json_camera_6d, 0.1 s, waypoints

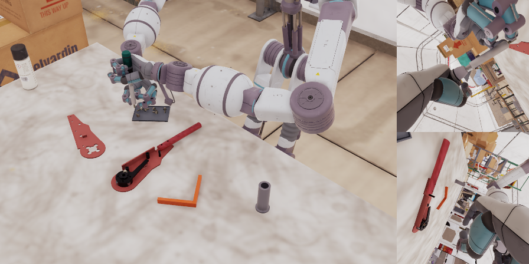R -232 -98 1654, -37 75 -54, 92 23 -31, 5, tips 24 40 133, 27 77 135, 9 54 93. L -308 -196 1529, -96 20 -20, 29 67 -69, 0, tips 47 -77 128, 30 -51 80, 8 -50 80. Base. Camera 1970, -3 -75 -66
{"right": {"position": [-0.232, -0.098, 1.654], "rotation": [0.106, 0.615, 0.781, 0.921, 0.235, -0.310], "gripper": 0.005, "thumb": [0.024, 0.040, 0.133], "index": [0.027, 0.077, 0.135], "middle": [0.009, 0.054, 0.093]}, "left": {"position": [-0.308, -0.196, 1.529], "rotation": [0.005, 0.714, 0.700, 0.286, 0.669, -0.686], "gripper": 0.000, "thumb": [0.047, -0.077, 0.128], "index": [0.030, -0.051, 0.080], "middle": [0.008, -0.050, 0.080]}, "base": [0.000, 0.000, 0.000]}

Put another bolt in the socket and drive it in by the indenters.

{"right": {"position": [-0.232, -0.098, 1.654], "rotation": [0.114, 0.611, 0.783, 0.921, 0.231, -0.315], "gripper": 0.005, "thumb": [0.024, 0.039, 0.133], "index": [0.027, 0.077, 0.135], "middle": [0.009, 0.054, 0.093]}, "left": {"position": [-0.308, -0.196, 1.529], "rotation": [0.021, 0.706, 0.708, 0.287, 0.674, -0.680], "gripper": 0.000, "thumb": [0.046, -0.080, 0.126], "index": [0.031, -0.059, 0.074], "middle": [0.008, -0.051, 0.079]}, "base": [0.000, 0.000, 0.000]}
